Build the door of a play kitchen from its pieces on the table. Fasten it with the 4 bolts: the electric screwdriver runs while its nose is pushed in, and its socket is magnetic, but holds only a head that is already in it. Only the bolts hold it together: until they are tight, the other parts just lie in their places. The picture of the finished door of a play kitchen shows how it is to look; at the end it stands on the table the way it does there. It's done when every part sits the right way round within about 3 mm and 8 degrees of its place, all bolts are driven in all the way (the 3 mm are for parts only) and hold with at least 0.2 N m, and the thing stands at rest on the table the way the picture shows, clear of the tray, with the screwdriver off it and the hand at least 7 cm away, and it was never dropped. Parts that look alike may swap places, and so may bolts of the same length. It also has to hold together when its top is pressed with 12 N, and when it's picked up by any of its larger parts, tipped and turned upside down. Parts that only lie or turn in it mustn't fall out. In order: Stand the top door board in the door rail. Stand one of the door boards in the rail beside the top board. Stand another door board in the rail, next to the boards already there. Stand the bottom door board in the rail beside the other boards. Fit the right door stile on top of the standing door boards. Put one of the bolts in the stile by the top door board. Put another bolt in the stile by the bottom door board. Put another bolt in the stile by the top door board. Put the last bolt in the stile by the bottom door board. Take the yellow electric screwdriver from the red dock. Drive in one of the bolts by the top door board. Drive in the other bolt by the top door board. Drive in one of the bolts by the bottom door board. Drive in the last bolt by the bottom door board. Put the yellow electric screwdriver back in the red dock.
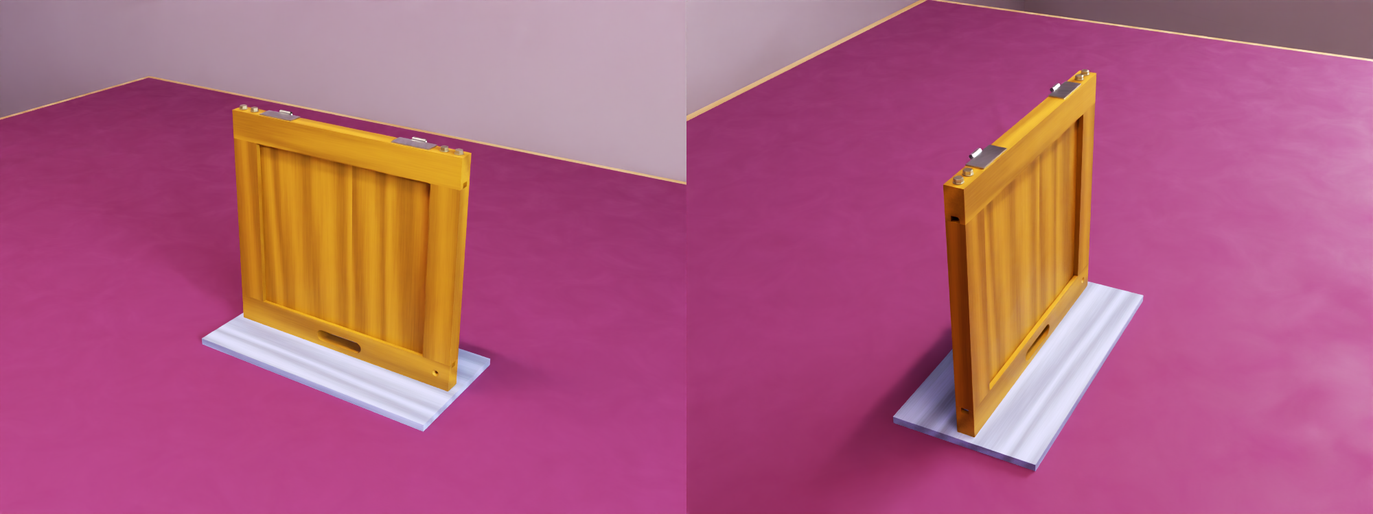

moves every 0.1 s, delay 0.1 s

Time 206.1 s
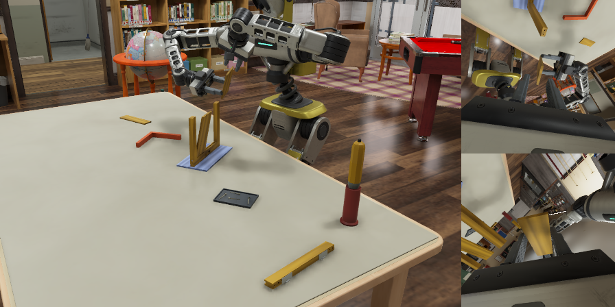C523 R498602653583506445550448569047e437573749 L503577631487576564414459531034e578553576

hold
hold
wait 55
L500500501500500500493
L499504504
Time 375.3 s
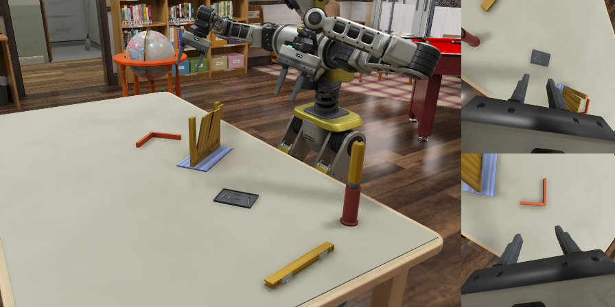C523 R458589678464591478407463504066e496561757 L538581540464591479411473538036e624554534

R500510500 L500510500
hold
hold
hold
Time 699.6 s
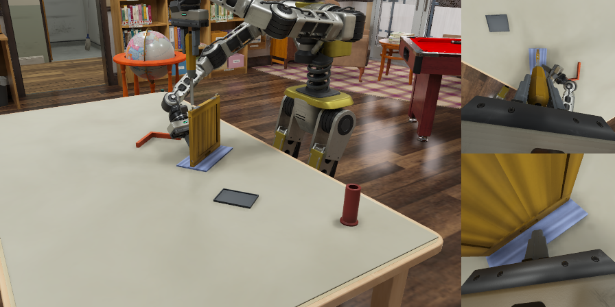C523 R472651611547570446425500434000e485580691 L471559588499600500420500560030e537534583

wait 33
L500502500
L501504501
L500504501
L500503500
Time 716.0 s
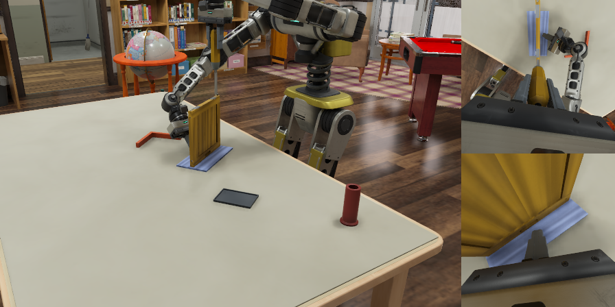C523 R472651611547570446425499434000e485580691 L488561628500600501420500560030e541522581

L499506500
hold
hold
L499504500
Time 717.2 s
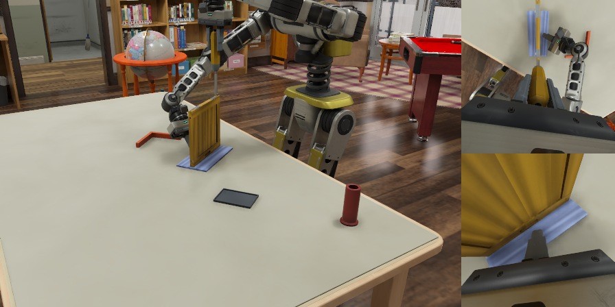C523 R472651611547570446425499434000e485580691 L488563628500600501420500560030e541523581

hold
hold
hold
L499506499
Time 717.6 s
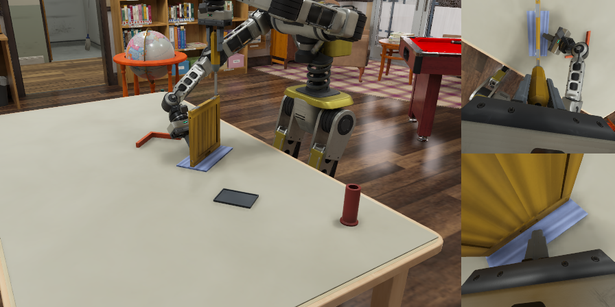C523 R472651611547570446425499434000e485580691 L488563628500600500420500560030e541523581

hold
hold
L499506500
hold
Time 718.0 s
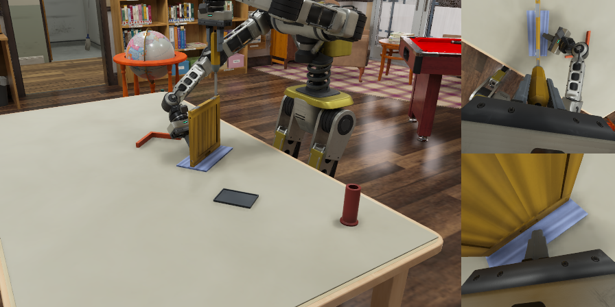C523 R472651611547570446425499434000e485580691 L488563628500600501420500560030e541523581

hold
L499506499
hold
hold
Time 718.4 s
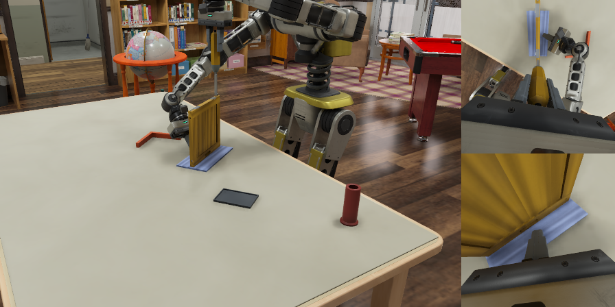C523 R472651611547570446425499434000e485580691 L488563628500600501420500560030e541523581

L499506500
hold
hold
L499506499
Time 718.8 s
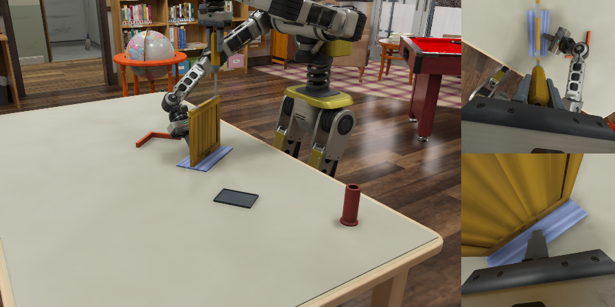C523 R472651611547570446425499434000e485580691 L488564628500600500420500560030e541523581

hold
hold
L499506500
hold
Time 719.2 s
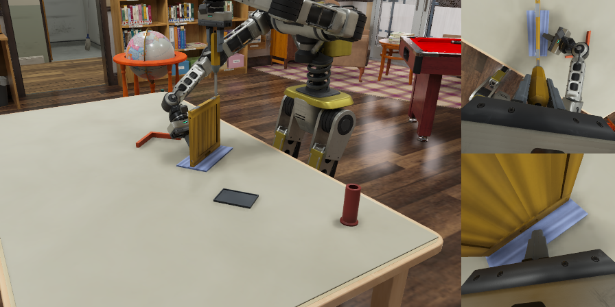C523 R472651611547570446425499434000e485580691 L488564628500600501420500560030e541523581

L499506499
L499506499
hold
L499507500
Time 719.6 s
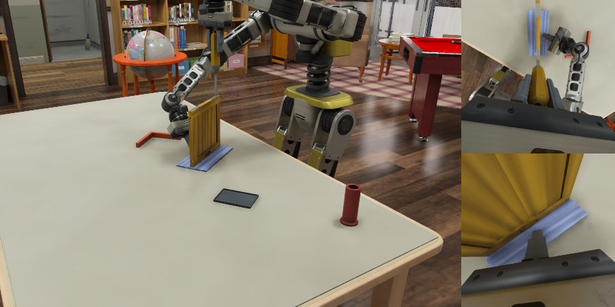C523 R472651611547570446425499434000e485580691 L488564628500600501420500560030e541523581

hold
hold
L499506499
hold
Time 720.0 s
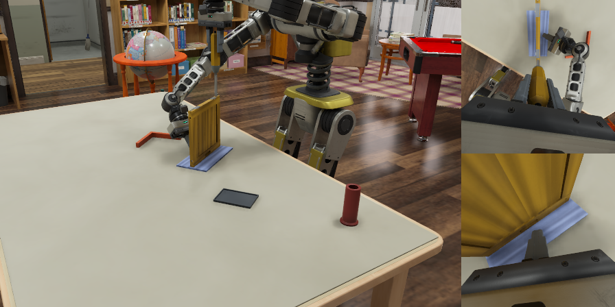C523 R472651611547570446425499434000e485580691 L488564628500600500420500560030e541523581

hold
L499506500
hold
L499507499
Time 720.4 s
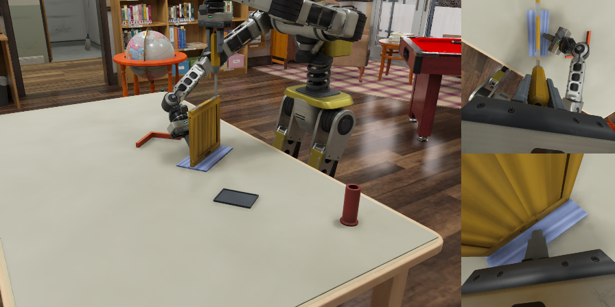C523 R472651611547570446425499434000e485580691 L488564628500600500420500560030e541523581

L499506499
hold
hold
hold
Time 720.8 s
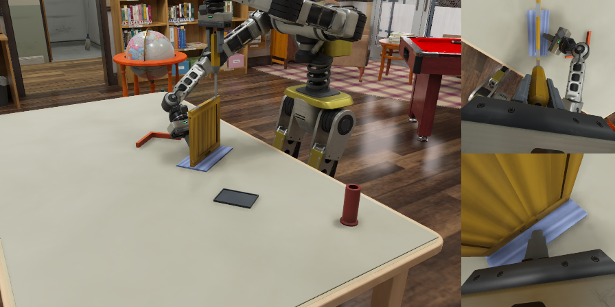C523 R472651611547570446425499434000e485580691 L488564628500600501420500560030e541524580

hold
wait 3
Le482573512
Re500501500
L498507497
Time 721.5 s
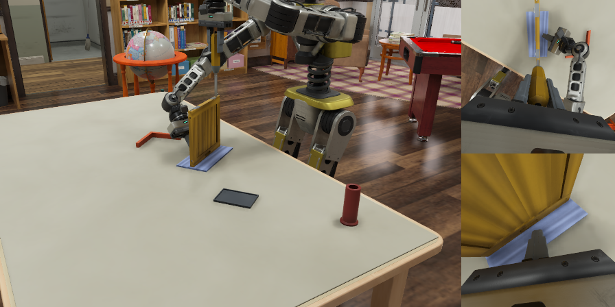C523 R472651611547570446425499434000e484581692 L489564629500600499421501561030e536538584

L499507497
hold
L499504500
L499501500
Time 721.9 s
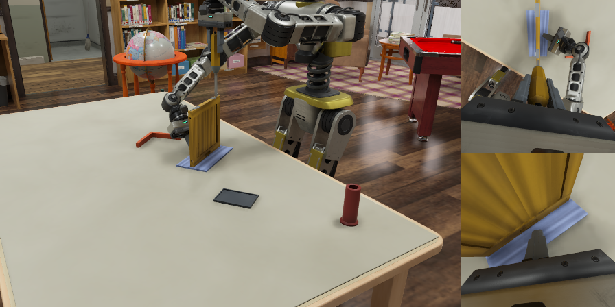C523 R472651611547570446425499434000e485580691 L488564628500600501420500560030e536540583

L499497500e501493499
L499495500
L499493500e502488499
Re501502500 L500489501
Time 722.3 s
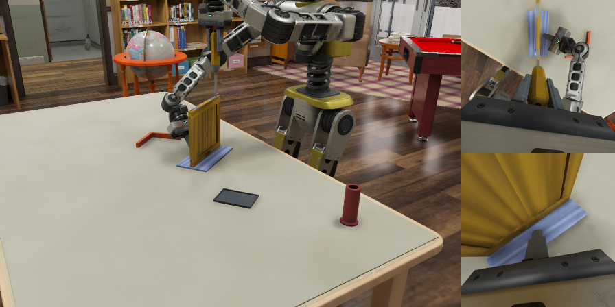C523 R472651611547570446425500434000e484580692 L488563628500600501420500560030e536537583

L501489502e502487499
L501493503e502489499
L502498504e502491499
L501499504
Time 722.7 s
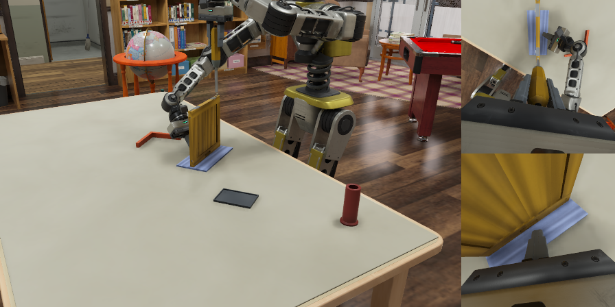C523 R472651611547570446425500434000e485580691 L489560630500600501420500560030e537532583

L501500503e501493500
L501499502
L500499501
hold
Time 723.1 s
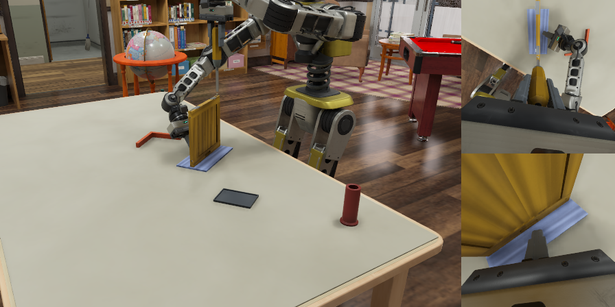C523 R472651611547570446425500434000e485580691 L490559631500600501420500560030e537530583

hold
hold
L500500499
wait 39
L499501500
L499503500
L499506500
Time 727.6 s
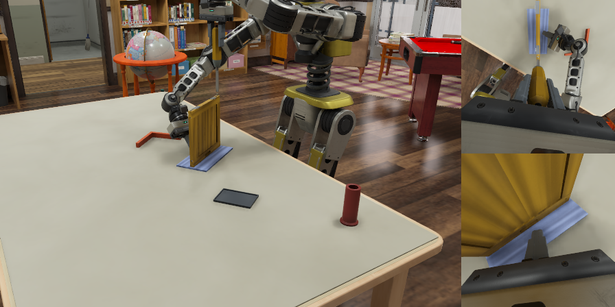C523 R472651611547570446425500434000e485580691 L490560631500600501420500560030e537531583

L499506500
L499506499
L499507500
hold
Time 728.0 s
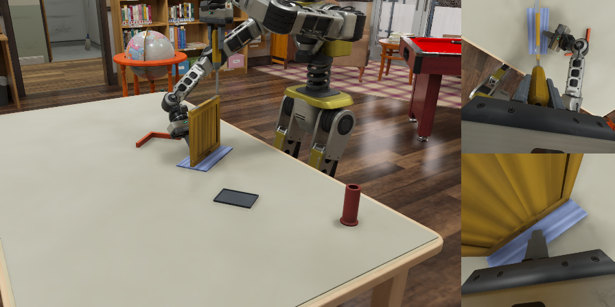C523 R472651611547570446425499434000e485580691 L489562631500600501420500560030e537532583

L499504500
L499505500
hold
hold
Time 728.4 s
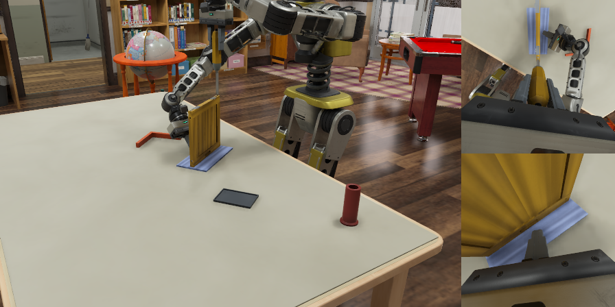C523 R472651611547570446425499434000e485580691 L489563631500600500420500560030e537532583

L499505499
hold
hold
L499505500
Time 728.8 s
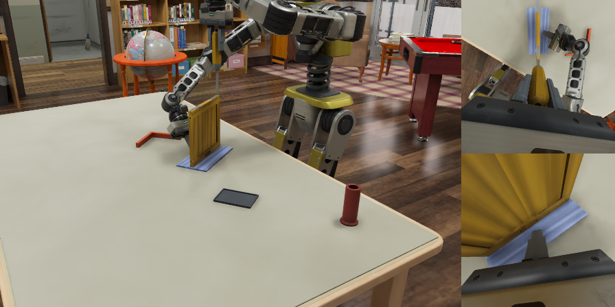C523 R472651611547570446425499434000e485580691 L490563631500600501420500560030e537532583

hold
L499506500
hold
hold
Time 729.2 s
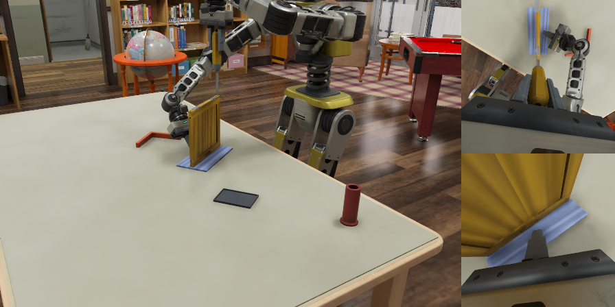C523 R472651611547570446425499434000e485580691 L490563631500600501420500560030e537533583

hold
hold
L499506499
hold
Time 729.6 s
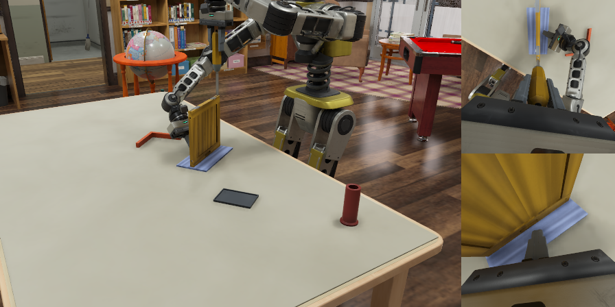C523 R472651611547570446425499434000e485580691 L490564631500600501420500560030e537533583

hold
L499505500
hold
L499506500
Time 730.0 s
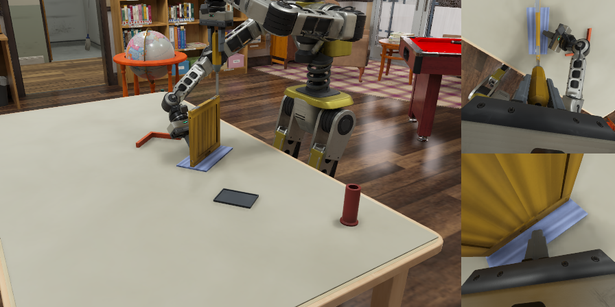C523 R472651611547570446425499434000e485580691 L490564631500600501420500560030e537533582

hold
hold
hold
hold
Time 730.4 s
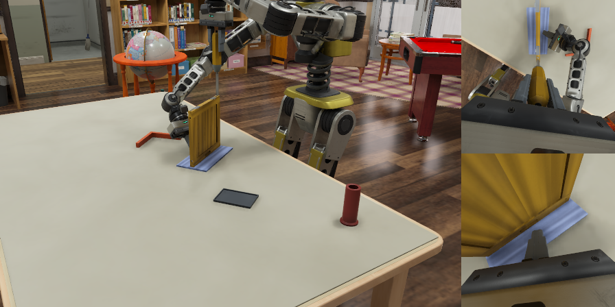C523 R472651611547570446425499434000e485580691 L490564631500600501420500560030e537533582

L499506500
hold
hold
hold
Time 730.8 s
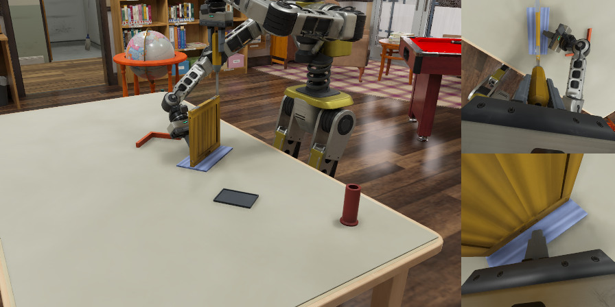C523 R472651611547570446425499434000e485580691 L490564631500600501420500560030e537533582

hold
L499506499
hold
hold
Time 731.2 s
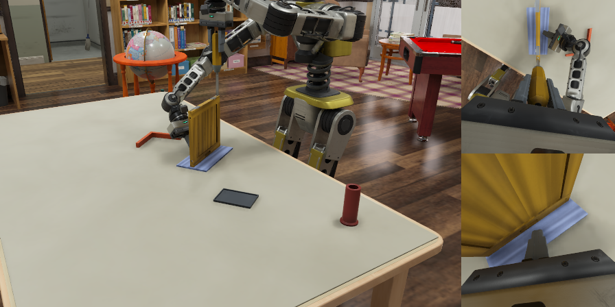C523 R472651611547570446425499434000e485580691 L490564631500600501420500560030e537533582

hold
hold
hold
hold
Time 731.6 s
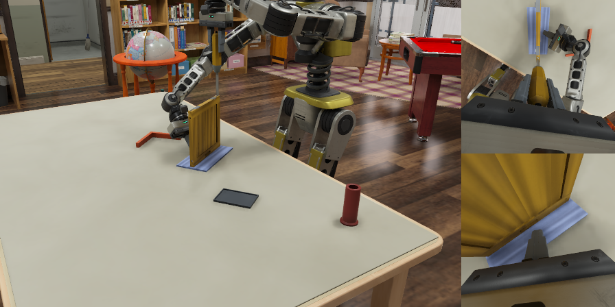C523 R472651611547570446425499434000e485580691 L490564631500600501419500559030e537533582

hold
L499506500
hold
hold
hold
L499505500
hold
L499506500
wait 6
Le493535508
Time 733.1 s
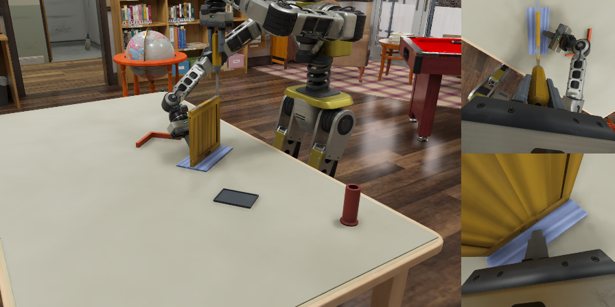C523 R472651611547570446425499434000e485580691 L490564631500600501420500560030e537533582

Re500501500
hold
hold
hold
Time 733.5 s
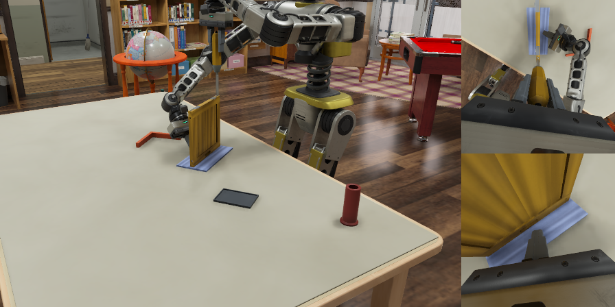C523 R472651611547570446425499434000e485580691 L489564631500600500420500560030e535540585

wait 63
L499505499
L499503499
L499500499e501497498
L500496500e502492498
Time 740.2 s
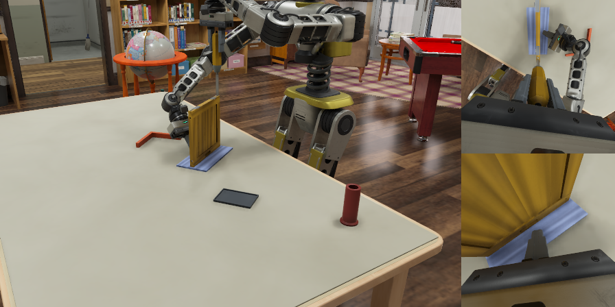C523 R472651610547570446425499434000e485580691 L490564631500600501420500560030e536540584

L500494500e502489498
L499490500
L500485499e502484499
L504488496500498500500e506483494
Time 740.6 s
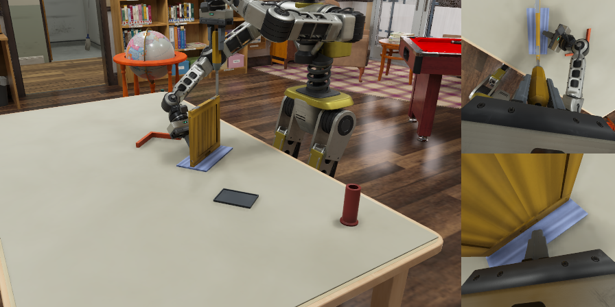C523 R472651610547570446425500434000e485580691 L490561631500600501420500560030e536535584

L507491489500496500500e511483487
L514495479500493500500e518484477
R500504501 L521498470500490500500e527483468
R499500503 L527503464500487500500e536483464
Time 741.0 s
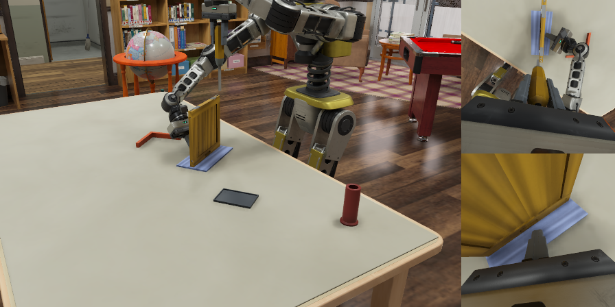C523 R472651610547570446425500434000e485580691 L493558627500600501416500555030e541529579

R497495504 L529506461500486499500e543481464
R496489505 L529507460500486499500e546481468
R496483505 L530507459500486500500
R496484506 L530507457500486500500e544503473
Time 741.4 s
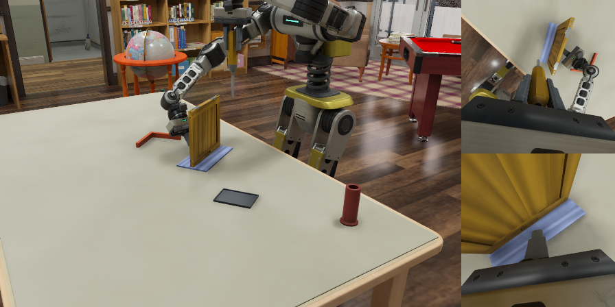C523 R471649612547571447425500434000e483579694 L505560610500600501407500537030e558522563

R495483507500500501500 L529507456500486499500
R494481513501501503500 L529506457500486499500
R493479522502501506514 L528506458500485500500
R492476530503502509508 L527506459500485500500
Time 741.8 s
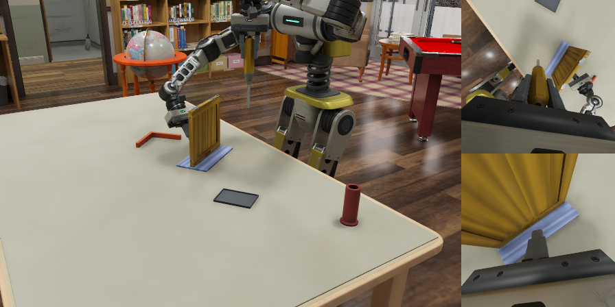C523 R469640617543573447424498435000e476572707 L520564589500600501401500514030e582526551

R493475536504503511500 L527507459500486500500
R495474540505503512504 L528506460499486499500
R497473541505503513506 L529505459499486499500e541507497
R497472542505502513500 L528506458500486500500
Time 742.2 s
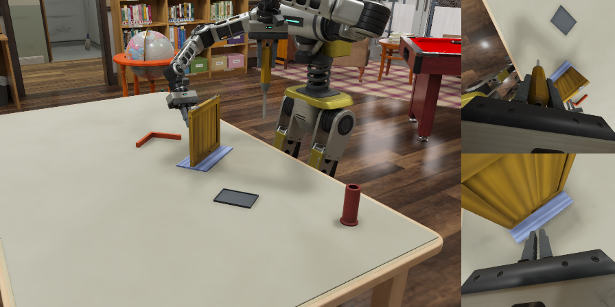C523 R466629633528582450423488438012e471559728 L532567571500600501400500492030e600530548

R497472543506502513504 L528507457500486500500
R495473542506503513500 L528507457500486500500
R494474543506503513503 L528506458499486500500
R494474544506502512500 L528506460499485500500
